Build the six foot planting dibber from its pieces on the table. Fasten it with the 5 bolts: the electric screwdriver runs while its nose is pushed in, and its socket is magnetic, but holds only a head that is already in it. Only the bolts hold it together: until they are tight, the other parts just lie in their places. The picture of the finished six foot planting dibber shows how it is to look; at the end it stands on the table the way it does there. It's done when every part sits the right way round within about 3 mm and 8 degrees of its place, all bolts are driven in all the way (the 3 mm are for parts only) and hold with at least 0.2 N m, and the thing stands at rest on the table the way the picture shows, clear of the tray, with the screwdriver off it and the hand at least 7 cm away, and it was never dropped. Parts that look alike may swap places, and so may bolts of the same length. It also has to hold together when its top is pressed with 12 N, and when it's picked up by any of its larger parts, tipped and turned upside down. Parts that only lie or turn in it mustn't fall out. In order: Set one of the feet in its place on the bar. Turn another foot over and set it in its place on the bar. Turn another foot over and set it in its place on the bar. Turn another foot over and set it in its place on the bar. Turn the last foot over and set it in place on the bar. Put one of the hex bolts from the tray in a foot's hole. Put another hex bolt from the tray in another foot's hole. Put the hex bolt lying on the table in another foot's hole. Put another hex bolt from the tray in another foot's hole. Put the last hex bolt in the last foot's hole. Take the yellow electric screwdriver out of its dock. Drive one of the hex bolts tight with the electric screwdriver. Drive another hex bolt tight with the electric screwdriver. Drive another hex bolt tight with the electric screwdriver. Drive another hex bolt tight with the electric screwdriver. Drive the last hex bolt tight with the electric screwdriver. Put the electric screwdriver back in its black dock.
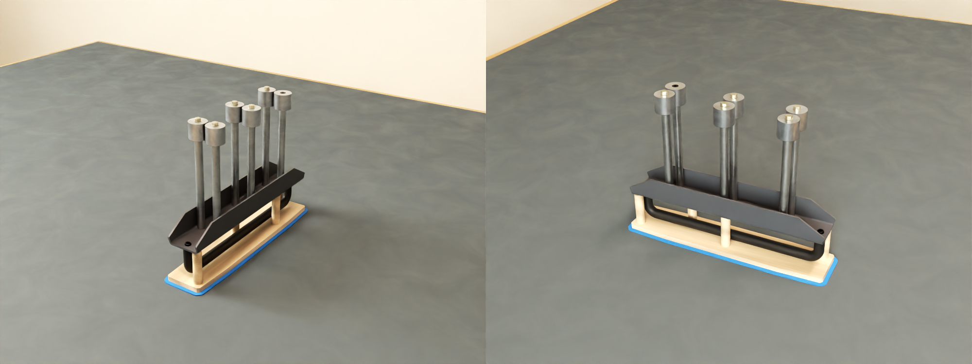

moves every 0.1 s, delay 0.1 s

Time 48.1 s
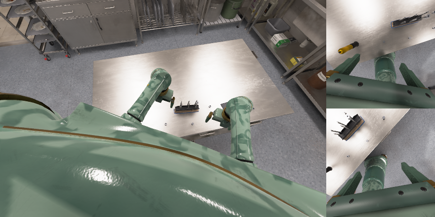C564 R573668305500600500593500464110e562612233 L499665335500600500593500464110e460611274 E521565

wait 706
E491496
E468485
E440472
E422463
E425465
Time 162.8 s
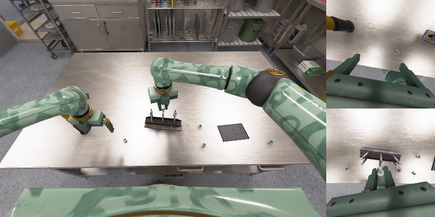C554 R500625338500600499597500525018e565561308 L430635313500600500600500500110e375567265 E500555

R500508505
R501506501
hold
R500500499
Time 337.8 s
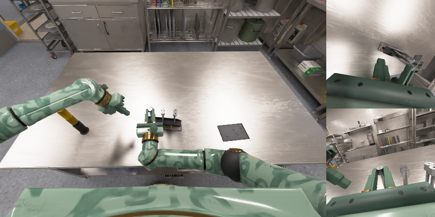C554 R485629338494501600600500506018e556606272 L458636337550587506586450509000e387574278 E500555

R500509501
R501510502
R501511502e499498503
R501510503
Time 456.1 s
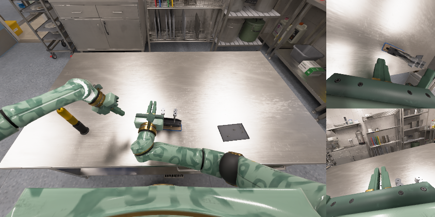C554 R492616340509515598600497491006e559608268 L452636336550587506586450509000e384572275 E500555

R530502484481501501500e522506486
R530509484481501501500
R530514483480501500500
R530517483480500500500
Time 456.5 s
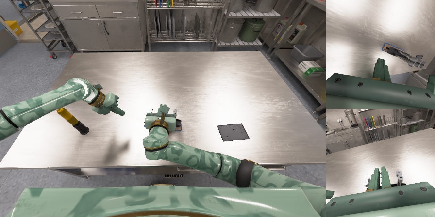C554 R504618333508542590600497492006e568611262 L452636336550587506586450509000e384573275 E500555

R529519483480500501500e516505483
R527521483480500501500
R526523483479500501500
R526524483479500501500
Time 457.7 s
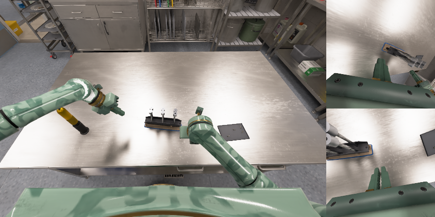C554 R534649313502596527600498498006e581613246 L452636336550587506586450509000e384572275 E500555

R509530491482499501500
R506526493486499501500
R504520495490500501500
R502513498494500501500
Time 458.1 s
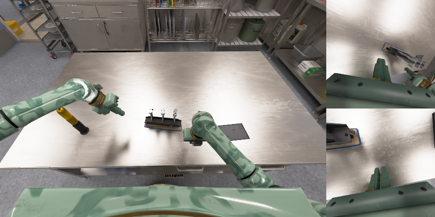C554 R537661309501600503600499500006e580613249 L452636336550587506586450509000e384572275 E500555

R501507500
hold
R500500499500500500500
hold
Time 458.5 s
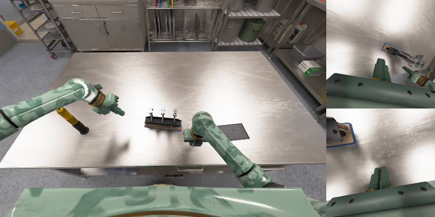C554 R538664309500600500600500500006e580613249 L452636336550587506586450509000e384572275 E500555

hold
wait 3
R500501500
R500503500
R501505500
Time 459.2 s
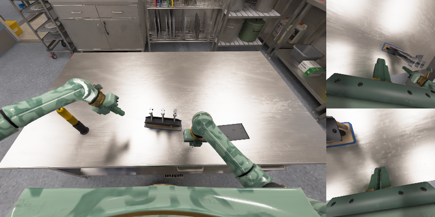C554 R538665309500600500600500500006e580613250 L452636336550587506586450509000e384572275 E500555

R501505501
R500505501
R500505501
R500505500
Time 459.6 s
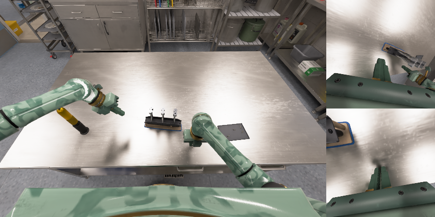C554 R538667309500600499600500500006e580613250 L452636336550587506586450509000e384572275 E500555

R500505500
R500505499
R501505499
R501505499
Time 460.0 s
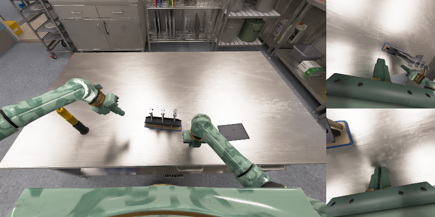C554 R538669309500600500600500500006e580612250 L452636336550587506586450509000e384572275 E500555

hold
R500500500500500500514
R500500500500500500509
hold
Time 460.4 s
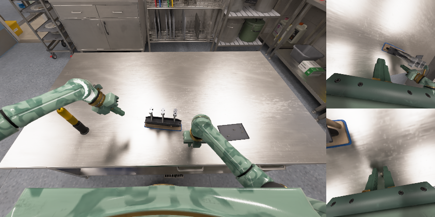C554 R538669309500600499600500500015e580612250 L452636336550587506586450509000e384572275 E500555

hold
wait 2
R500499499
R500496499
R500492499
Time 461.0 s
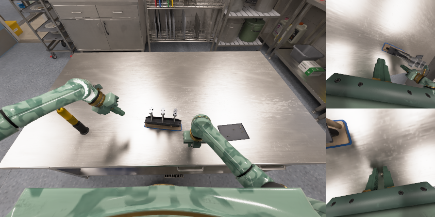C554 R538669309500600500600500500015e580612250 L452636336550587506586450509000e384572275 E500555

R500488500
R500486500
R500490500
hold
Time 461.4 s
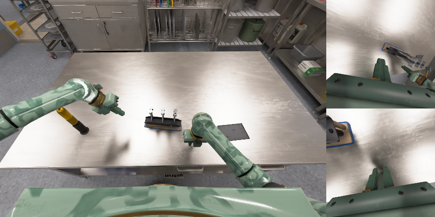C554 R538664309500600500600500500015e580613249 L452636336550587506586450509000e384572275 E500555

hold
hold
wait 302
R501502499
R500504500500501500500
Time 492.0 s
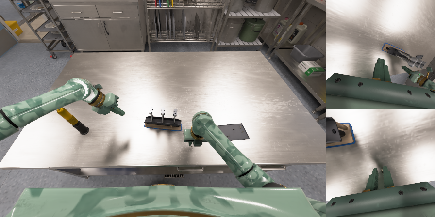C554 R538665309500600500600500500015e580613249 L452636336550587506586450509000e384572275 E500555

R500504500
R499504500
R500504499
R501505499500501500500
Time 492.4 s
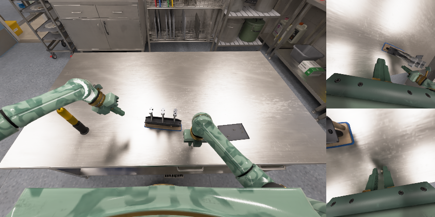C554 R538667309500600499600500499015e579613249 L452636336550587506586450509000e384572275 E500555

R501505500
R501505500
R501503500
R501502500
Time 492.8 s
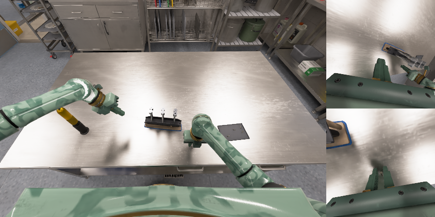C554 R538669309500600499600500498015e580613249 L452636336550587506586450509000e384572275 E500555

R500502501
R500502501
R501502500
R501502499
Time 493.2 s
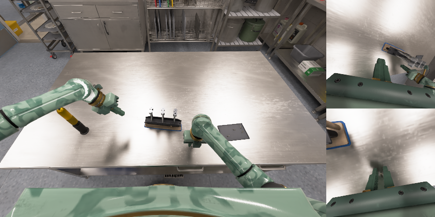C554 R538669309500600499600500498015e580613250 L452636336550587506586450509000e384572275 E500555

R500500500
R500499499
hold
hold
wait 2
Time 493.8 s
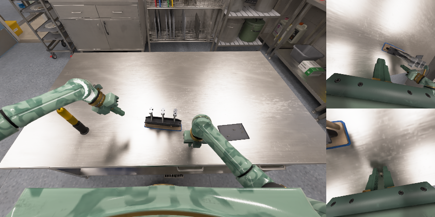C554 R538669309500600499600500498015e580613249 L452636336550587506586450509000e384572275 E500555

R500500500500500500485
R500500499
hold
hold
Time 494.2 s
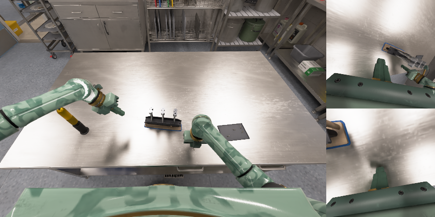C554 R538669309500600499600500498000e580613249 L452636336550587506586450509000e384572275 E500555

hold
hold
hold
hold
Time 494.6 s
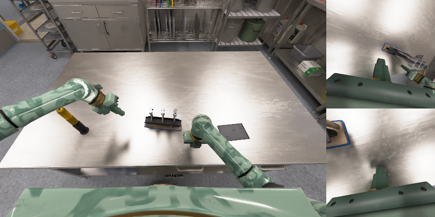C554 R538669309500600499600500498000e580613249 L452636336550587506586450509000e384572275 E500555

hold
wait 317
R500498500
R501494500500499500500
R503489501500496500500
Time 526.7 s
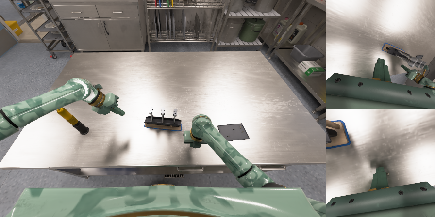C554 R538669309500600499600500498000e580613249 L452636336550587506586450509000e384572275 E500555

R507484503500493500500
R512480505500489500500
R516478506500485500514
R520480507500482500507
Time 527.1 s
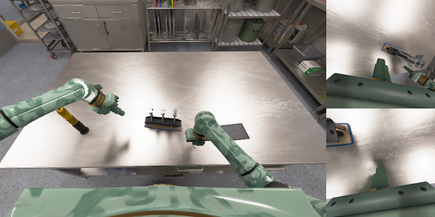C554 R542662310500600500599500511000e584611251 L452636336550587506586450509000e384572275 E500555

R523484508500481500494
R526487510500481500500
R529489510500480500503
R531490511500480500500
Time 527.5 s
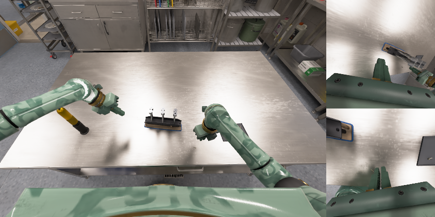C554 R553655314500600500591500541008e593607254 L452636336550587506586450509000e384572275 E500555

R531491512500481500500
R531493513500481500500
R531495512500481500505
R531498511500481500500
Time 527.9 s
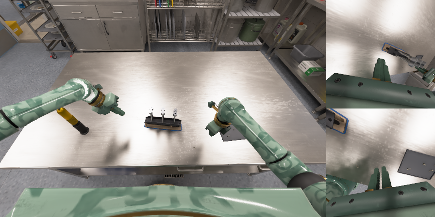C554 R566652320500600500576500565013e602601256 L452636336550587506586450509000e384572275 E500555

R531500510500480499500
R530501510500480499500e509493501
R528501510500481500500
R529503510500481500500
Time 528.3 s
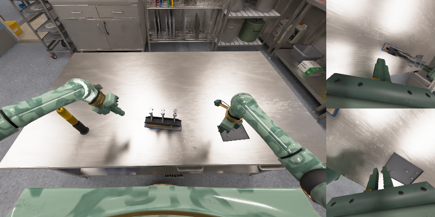C554 R579653324500600500555500583013e606598257 L452636336550587506586450509000e384572275 E500555

R530505512501480500505
R529508511501480500500
R527510510500480500497
R524513508500481499500
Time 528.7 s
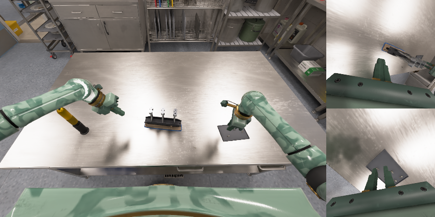C554 R589655328500600500533500594017e609595259 L452636336550587506586450509000e384572275 E500555

R522517507501483499500
R517518506501486500500
R511518504500489500500
R505515502500493500500
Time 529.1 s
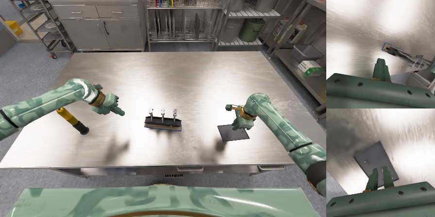C554 R598662331500600500511500599015e608595261 L452636336550587506586450509000e384572275 E500555

R502510500501496499500
R501505500
hold
hold
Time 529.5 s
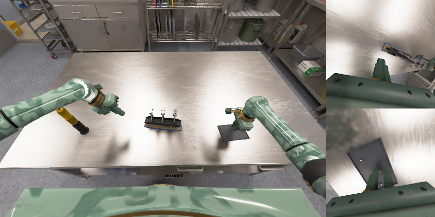C554 R599666331500600500505500600015e607595261 L452636336550587506586450509000e384572275 E500555

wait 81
R500500499500501500500
R499502498500502500500
R498504498500503500500
R498504499
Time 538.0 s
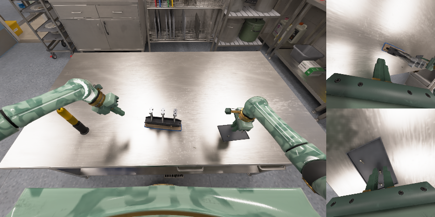C554 R598667331501600500508500600015e607596261 L452636336550587506586450509000e384572275 E500555

R499503499
R500502500
R501502499
R500502500
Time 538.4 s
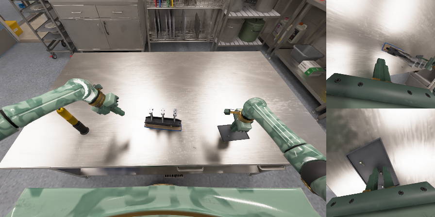C554 R598668331500600500509500600015e606596261 L452636336550587506586450509000e384572275 E500555

hold
R500501500
R501501499
hold
R500500500
hold
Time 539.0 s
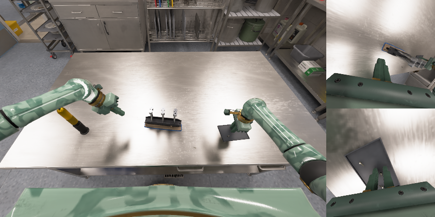C554 R598669331500600500509500600015e606596261 L452636336550587506586450509000e384572275 E500555

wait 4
R501500499500500500485
hold
hold
hold
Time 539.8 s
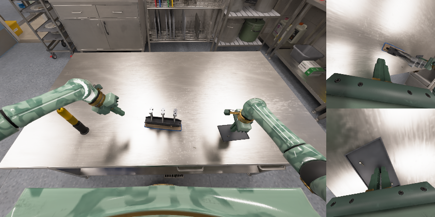C554 R598669331500600500509500600006e606596261 L452636336550587506586450509000e384572275 E500555

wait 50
R500499500
R500498500
R500496500
R499494500
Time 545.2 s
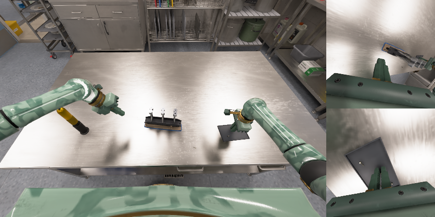C554 R598668331501600500508500600006e606596261 L452636336550587506586450509000e384572275 E500555

R500493499
R501493499
R501494499
R500495499
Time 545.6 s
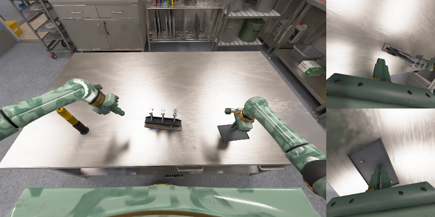C554 R598666331500600500508500600006e607595260 L452636336550587506586450509000e384572275 E500555

hold
hold
hold
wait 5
Re506493503
